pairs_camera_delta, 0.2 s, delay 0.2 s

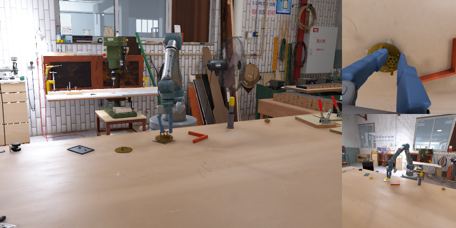R -10 96 1821, 6 99 10, 98 -8 17, 28. Base. Camera 534, 1 -98 -22

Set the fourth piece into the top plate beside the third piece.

position x=+1 y=+5 z=+0 grip=-5 | base forward=+0 left=+0 turn_left=+0.0
